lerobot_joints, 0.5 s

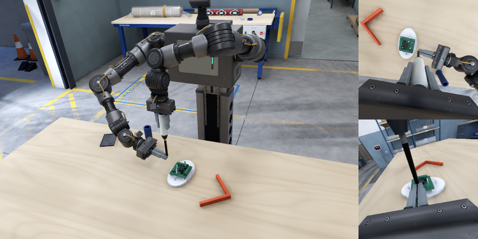R joints 68 32 -118 87 14 29 -118, 503 -25 79, 0 97 -25, 100 0 0, 2. L joints 114 -4 -111 89 -68 24 3, 501 -13 251, 0 0 -100, 0 -100 0, 30. Torso joints 734. Base. Camera 1323 507 865, -75 -40 -52, -43 90 -7
{"right_j1.pos": 68.0, "right_j2.pos": 31.9, "right_j3.pos": -118.0, "right_j4.pos": 86.8, "right_j5.pos": 13.6, "right_j6.pos": 28.8, "right_j7.pos": -118.4, "right_grip.pos": 2, "left_j1.pos": 113.5, "left_j2.pos": -3.7, "left_j3.pos": -111.0, "left_j4.pos": 89.4, "left_j5.pos": -67.6, "left_j6.pos": 23.8, "left_j7.pos": 3.4, "left_grip.pos": 27, "t1.pos": 734.0, "forward.pos": 0.0, "left.pos": 0.0, "turn_left.pos": 0.0}

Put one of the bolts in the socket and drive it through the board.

{"right_j1.pos": 68.0, "right_j2.pos": 32.0, "right_j3.pos": -117.9, "right_j4.pos": 86.9, "right_j5.pos": 13.8, "right_j6.pos": 29.0, "right_j7.pos": -118.4, "right_grip.pos": 0, "left_j1.pos": 113.7, "left_j2.pos": -3.6, "left_j3.pos": -110.9, "left_j4.pos": 89.5, "left_j5.pos": -67.7, "left_j6.pos": 23.9, "left_j7.pos": 3.5, "left_grip.pos": 18, "t1.pos": 734.1, "forward.pos": 0.0, "left.pos": 0.0, "turn_left.pos": 0.0}
